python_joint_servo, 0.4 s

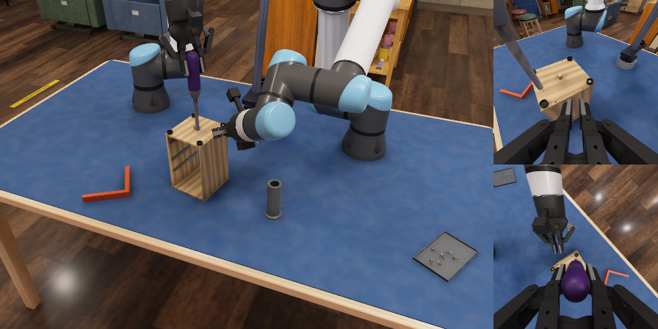R joints 30 4 83 106 84 -17, 491 20 415, 22 26 -94, 75 -66 -1, 31. L joints 3 15 96 69 47 35, 474 96 238, -53 -66 -54, -76 64 -3, 10. Camera 1363 507 845, -75 -30 -59, -37 93 0
right.servo_j([0.532, 0.069, 1.446, 1.845, 1.459, -0.293])
right.gripper.move(0.031)
left.servo_j([0.059, 0.262, 1.673, 1.196, 0.819, 0.606])
left.gripper.move(0.010)

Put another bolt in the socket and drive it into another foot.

right.servo_j([0.534, 0.092, 1.458, 1.886, 1.459, -0.290])
right.gripper.move(0.022)
left.servo_j([-0.078, 0.160, 1.790, 1.346, 1.027, 0.552])
